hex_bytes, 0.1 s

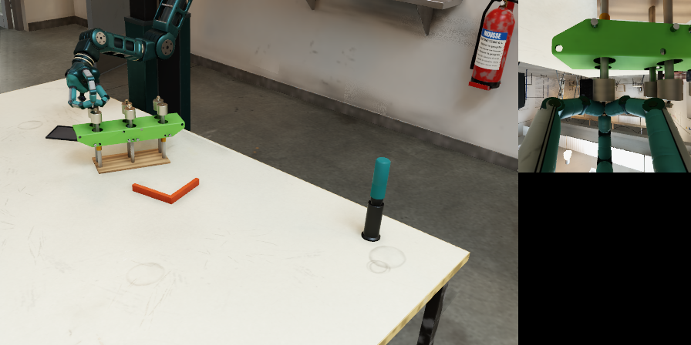R -432 622 1561, 44 41 -80, 86 -46 24, 4, tips 0 -10 135, 8 5 135, -9 5 135. Base. Camera 1572, 2 46 89, 100 -5 0

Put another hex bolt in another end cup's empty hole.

7F98028047F87EC7FCFFF800800800800800800800800800800800800
